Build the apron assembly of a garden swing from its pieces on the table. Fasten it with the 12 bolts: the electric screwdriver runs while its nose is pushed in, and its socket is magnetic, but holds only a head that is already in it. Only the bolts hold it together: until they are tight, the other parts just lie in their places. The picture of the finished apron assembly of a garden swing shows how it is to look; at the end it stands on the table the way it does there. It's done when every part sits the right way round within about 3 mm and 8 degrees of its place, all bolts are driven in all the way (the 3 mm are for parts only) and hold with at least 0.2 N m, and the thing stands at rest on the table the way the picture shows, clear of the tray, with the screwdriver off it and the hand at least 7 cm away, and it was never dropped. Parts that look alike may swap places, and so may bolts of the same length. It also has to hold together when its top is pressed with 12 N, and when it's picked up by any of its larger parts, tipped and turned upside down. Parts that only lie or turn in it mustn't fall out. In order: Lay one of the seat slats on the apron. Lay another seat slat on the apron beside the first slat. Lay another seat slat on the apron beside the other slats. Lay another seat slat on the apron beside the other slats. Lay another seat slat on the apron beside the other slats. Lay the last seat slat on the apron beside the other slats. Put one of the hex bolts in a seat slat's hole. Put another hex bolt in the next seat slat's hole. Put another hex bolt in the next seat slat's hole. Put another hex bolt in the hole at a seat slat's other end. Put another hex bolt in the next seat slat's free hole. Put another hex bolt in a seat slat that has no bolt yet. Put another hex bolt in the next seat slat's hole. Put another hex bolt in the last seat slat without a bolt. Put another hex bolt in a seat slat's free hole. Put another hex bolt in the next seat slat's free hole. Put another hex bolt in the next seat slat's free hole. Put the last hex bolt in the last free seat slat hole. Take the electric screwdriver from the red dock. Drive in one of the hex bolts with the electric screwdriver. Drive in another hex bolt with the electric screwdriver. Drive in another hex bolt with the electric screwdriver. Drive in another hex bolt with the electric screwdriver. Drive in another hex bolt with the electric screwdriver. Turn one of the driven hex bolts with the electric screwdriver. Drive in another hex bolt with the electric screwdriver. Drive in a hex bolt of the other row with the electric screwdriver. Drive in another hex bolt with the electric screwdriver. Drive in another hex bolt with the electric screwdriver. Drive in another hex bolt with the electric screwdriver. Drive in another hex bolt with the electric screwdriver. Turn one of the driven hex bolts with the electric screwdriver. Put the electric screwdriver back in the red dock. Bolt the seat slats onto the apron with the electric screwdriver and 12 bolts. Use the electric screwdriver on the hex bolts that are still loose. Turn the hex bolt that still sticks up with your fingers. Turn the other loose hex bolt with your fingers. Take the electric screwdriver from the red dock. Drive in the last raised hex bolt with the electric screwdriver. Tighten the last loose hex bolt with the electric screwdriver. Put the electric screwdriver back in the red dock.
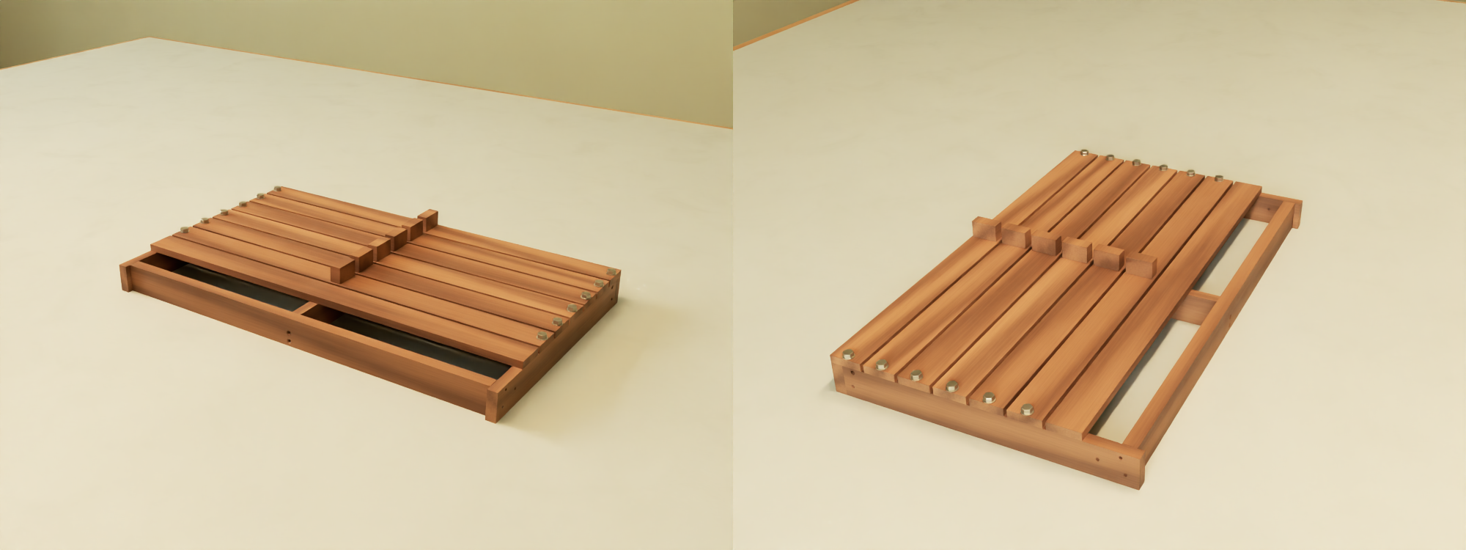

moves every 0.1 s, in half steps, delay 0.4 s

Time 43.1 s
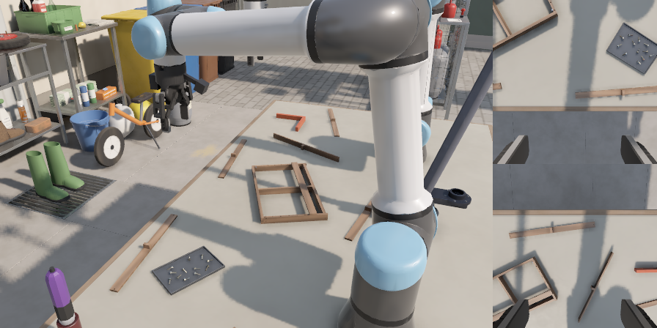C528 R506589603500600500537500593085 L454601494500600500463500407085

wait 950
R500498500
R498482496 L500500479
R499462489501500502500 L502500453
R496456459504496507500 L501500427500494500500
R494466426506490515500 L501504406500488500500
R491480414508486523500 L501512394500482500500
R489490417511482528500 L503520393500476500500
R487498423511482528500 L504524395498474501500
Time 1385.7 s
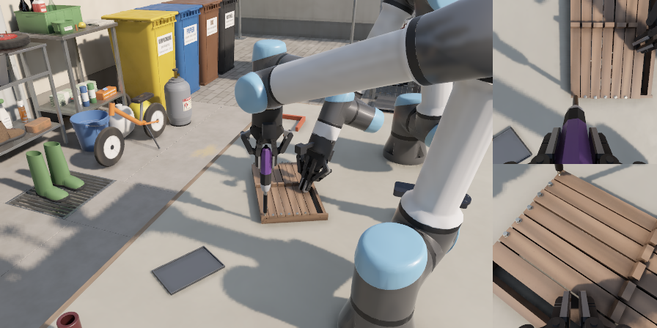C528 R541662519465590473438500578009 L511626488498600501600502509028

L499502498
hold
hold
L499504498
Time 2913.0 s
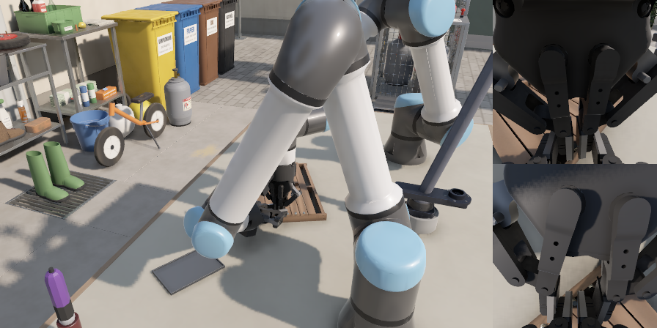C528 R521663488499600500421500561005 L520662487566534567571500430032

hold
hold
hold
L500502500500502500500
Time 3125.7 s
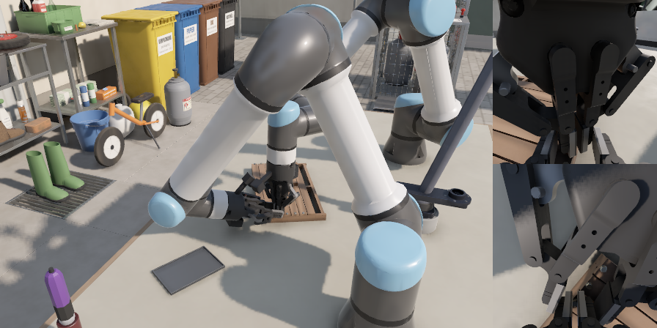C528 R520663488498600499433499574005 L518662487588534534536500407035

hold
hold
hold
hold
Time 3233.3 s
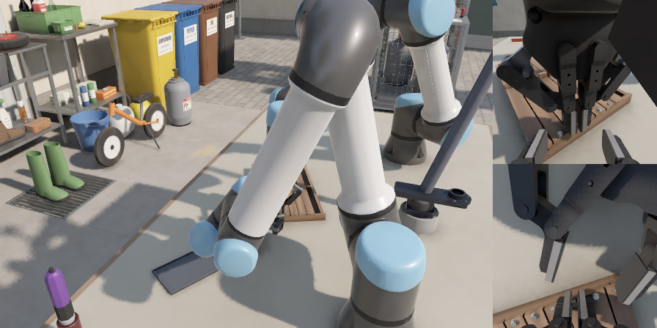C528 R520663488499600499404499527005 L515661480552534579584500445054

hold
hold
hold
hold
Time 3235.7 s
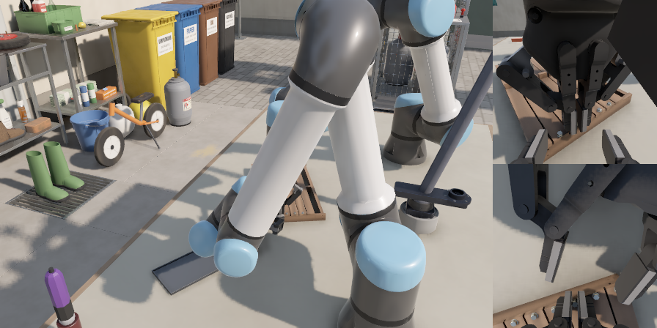C528 R520663488499600499404499527006 L515661480552534579584500445054

hold
hold
hold
hold
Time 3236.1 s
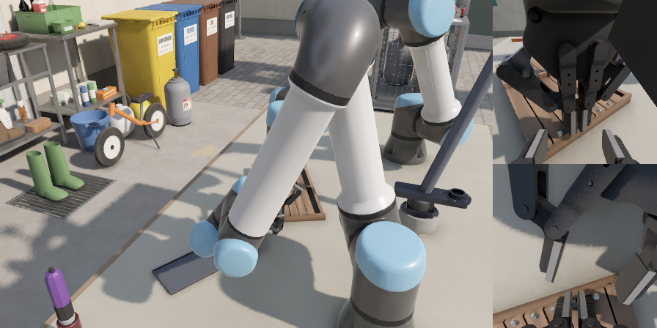C528 R520663488499600499404499527005 L515661480552534579584500445054

hold
hold
hold
hold
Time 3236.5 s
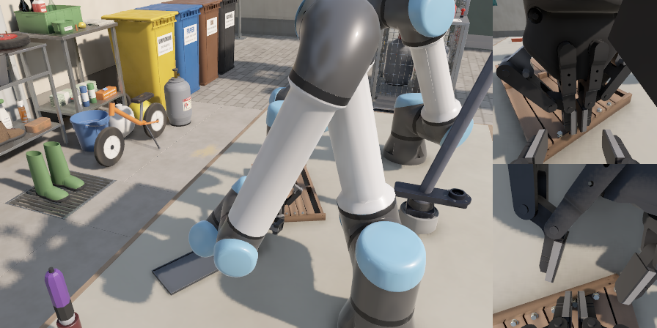C528 R520663488499600499404499527005 L515661480552534579584500445054

hold
hold
hold
hold
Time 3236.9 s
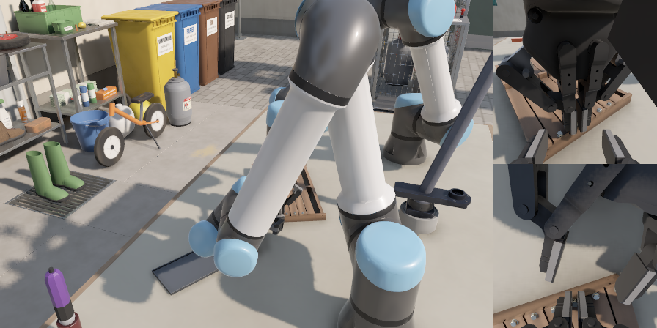C528 R520663488499600499404499527005 L515661480552534579584500445054

hold
hold
hold
hold
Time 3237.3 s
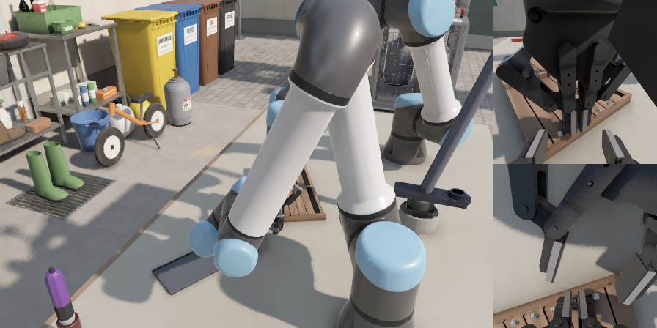C528 R520663488499600499404499527005 L515661480552534579584500445054

hold
hold
hold
hold
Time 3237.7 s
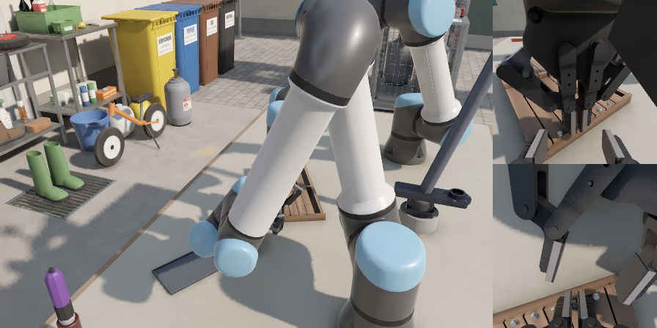C528 R520663488499600499404499527005 L515661480552534579584500445054

hold
hold
hold
hold
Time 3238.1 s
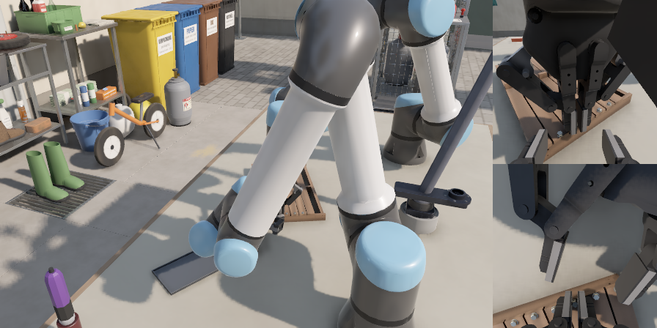C528 R520663488499600499404499527005 L515661480552534579584500445054

hold
hold
hold
hold
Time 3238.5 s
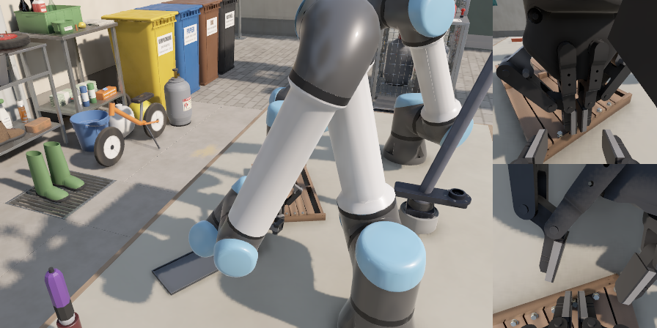C528 R520663488499600499404499527005 L515661480552534579584500445054

hold
hold
hold
hold
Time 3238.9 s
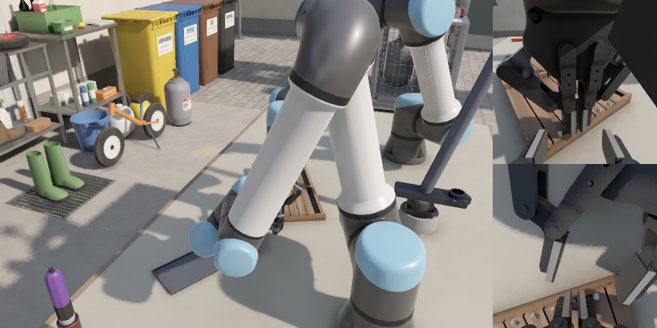C528 R520663488499600499404499527006 L515661480552534579584500445054

hold
hold
hold
hold
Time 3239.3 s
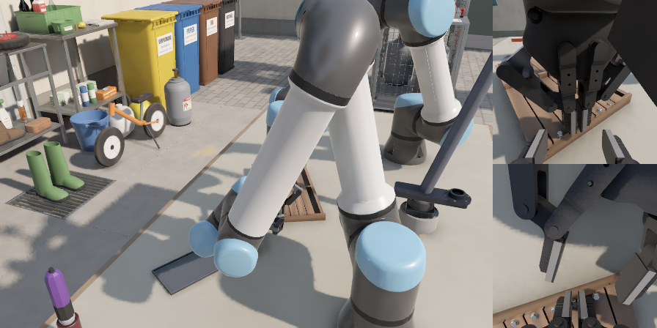C528 R520663488499600499404499527006 L515661480552534579584500445054

hold
hold
hold
hold
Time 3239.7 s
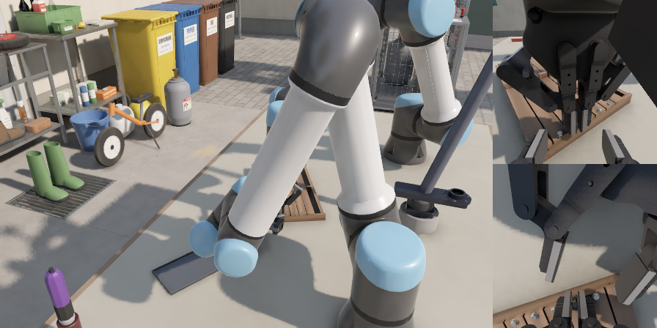C528 R520663488499600499404499527006 L515661480552534579584500445054

hold
hold
hold
hold
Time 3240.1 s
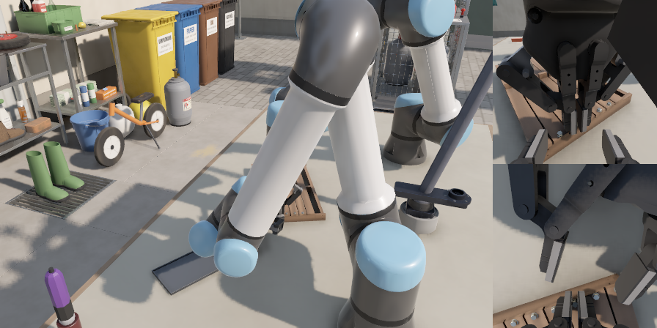C528 R520663488499600499404499527006 L515661480552534579584500445054

hold
hold
hold
hold
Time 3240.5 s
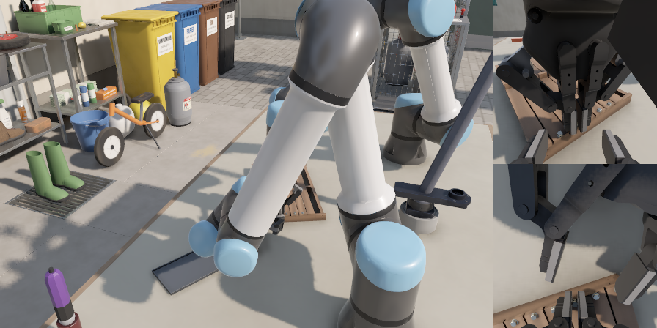C528 R520663488499600499404499527006 L515661480552534579584500445054

hold
hold
hold
hold
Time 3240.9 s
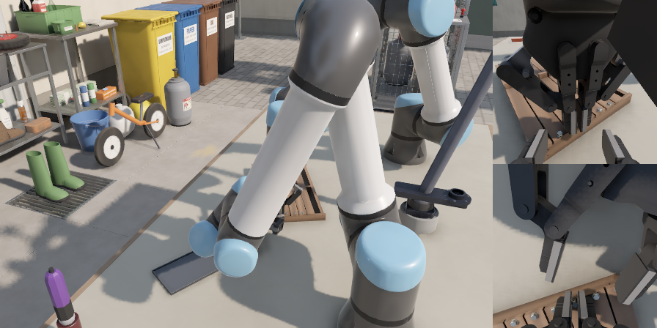C528 R520663488499600499404499527006 L515661480552534579584500445054

hold
hold
hold
hold
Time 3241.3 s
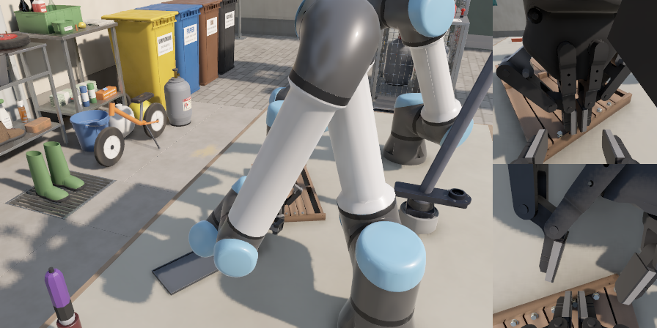C528 R520663488499600499404499527006 L515661480552534579584500445054

hold
hold
hold
hold
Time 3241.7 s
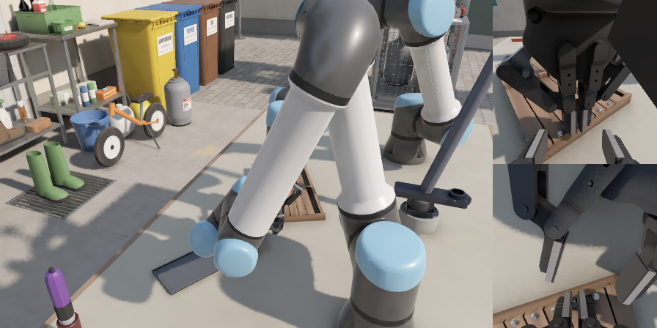C528 R520663488499600499404499527006 L515661480552534579584500445054

hold
hold
hold
hold
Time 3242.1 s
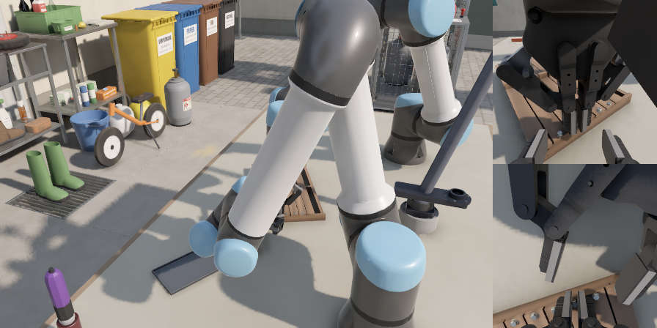C528 R520663488499600499404499527006 L515661480552534579584500445054

hold
hold
hold
hold
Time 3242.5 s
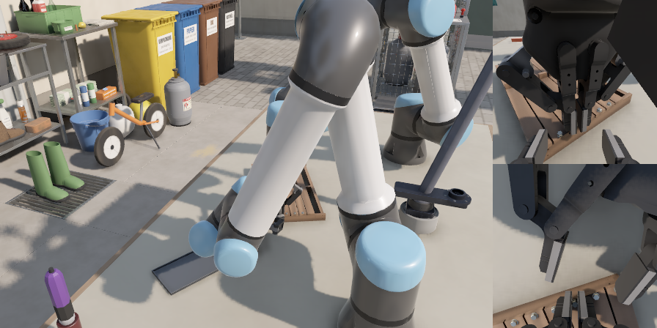C528 R520663488499600499404499527006 L515661480552534579584500445054

hold
hold
hold
hold
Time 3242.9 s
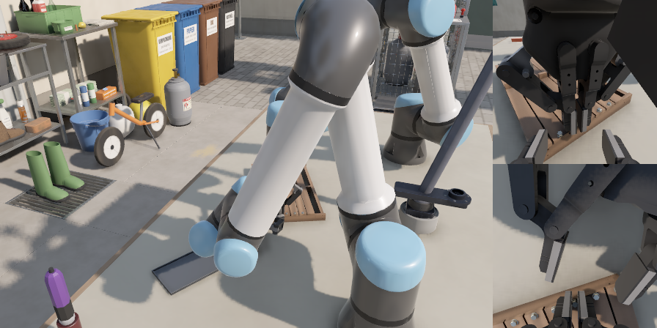C528 R520663488499600499404499527006 L515661480552534579584500445054

hold
hold
hold
hold
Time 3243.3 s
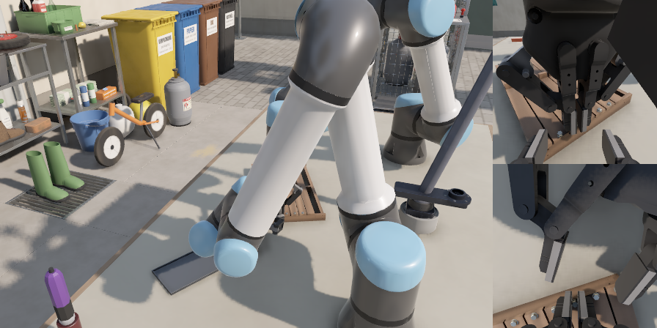C528 R520663488499600499404499527006 L515661480552534579584500445054

hold
hold
hold
hold
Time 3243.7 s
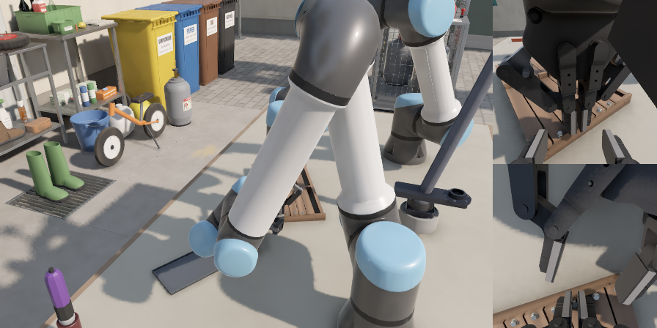C528 R520663488499600499404499527006 L515661480552534579584500445054

hold
hold
hold
hold
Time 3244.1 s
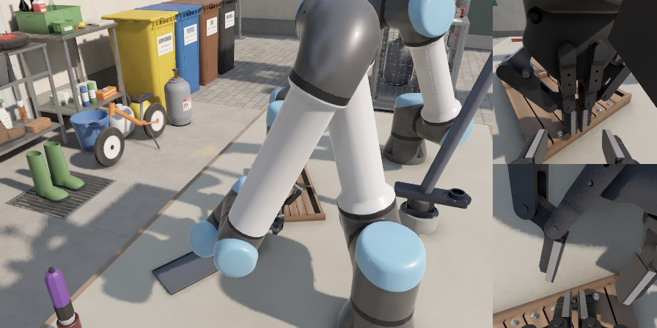C528 R520663488499600499404499527006 L515661480552534579584500445054

hold
hold
hold
hold
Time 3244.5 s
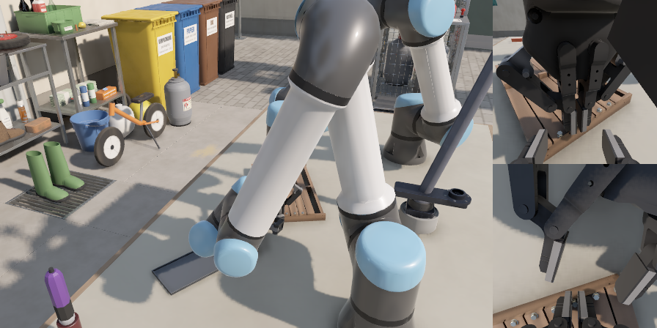C528 R520663488499600499404499527006 L515661480552534579584500445054

hold
hold
hold
hold
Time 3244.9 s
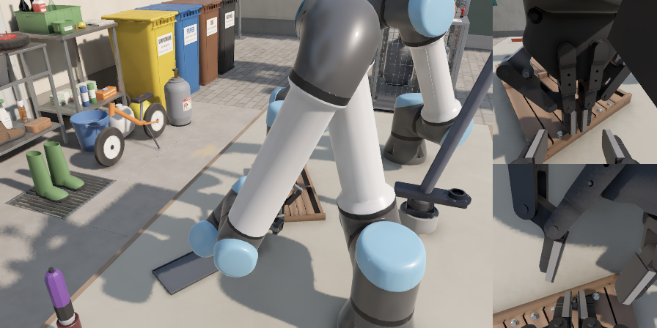C528 R520663488499600499404499527006 L515661480552534579584500445054

hold
hold
hold
hold
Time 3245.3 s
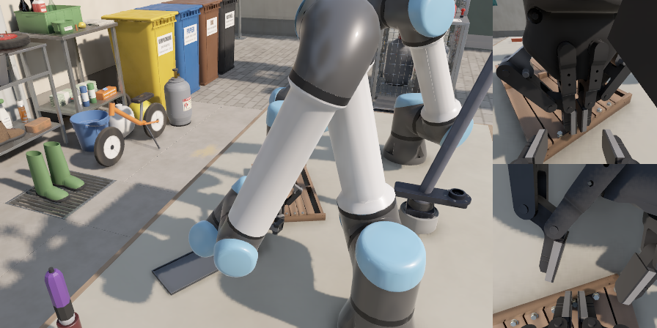C528 R520663488499600499404499527006 L515661480552534579584500445054

hold
hold
hold
hold
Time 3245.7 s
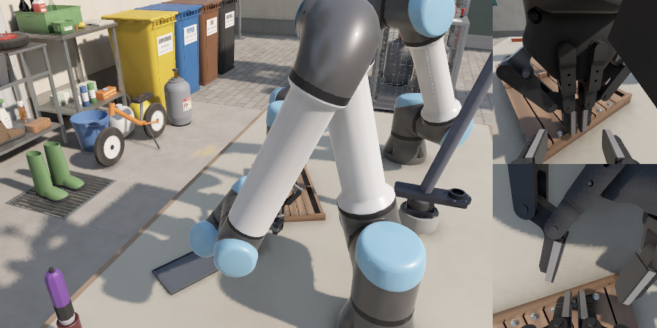C528 R520663488499600499404499527006 L515661480552534579584500445054

hold
hold
hold
hold
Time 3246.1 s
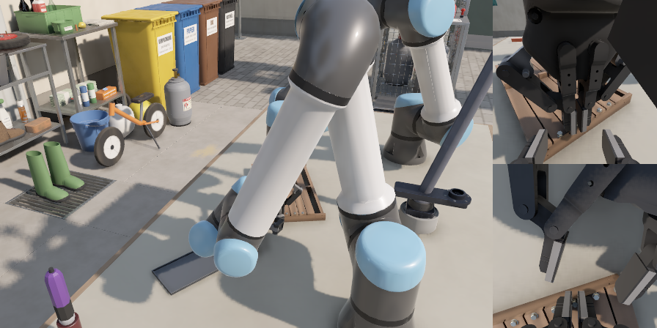C528 R520663488499600499404499527006 L515661480552534579584500445054

hold
hold
hold
hold
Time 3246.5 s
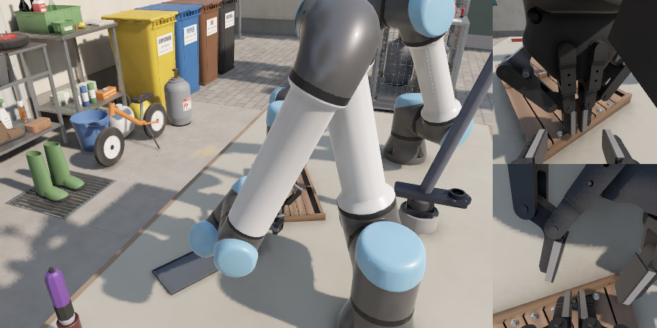C528 R520663488499600499404499527006 L515661480552534579584500445054

hold
hold
hold
hold
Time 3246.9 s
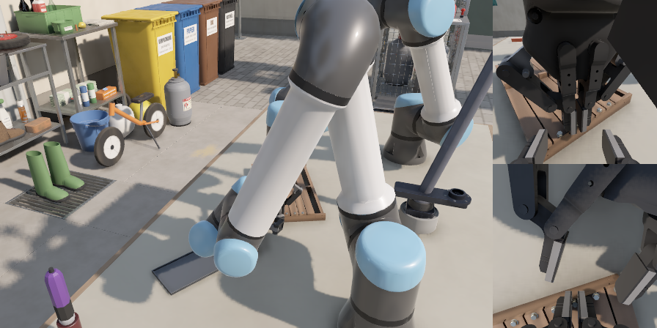C528 R520663488499600499404499527006 L515661480552534579584500445054

hold
hold
hold
hold
